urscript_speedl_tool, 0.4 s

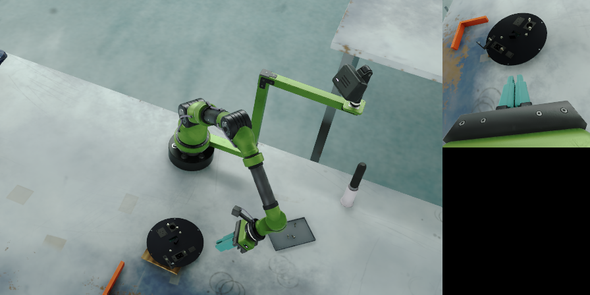R 135 1561 960, -69 72 2, 15 11 98, 6. Camera 2383, 6 75 66, 100 -9 0

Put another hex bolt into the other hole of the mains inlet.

speedl(in_tool([0.151, -0.091, 0.132, 0.06, 0.62, -0.23]), a=5)
rq_move(240)
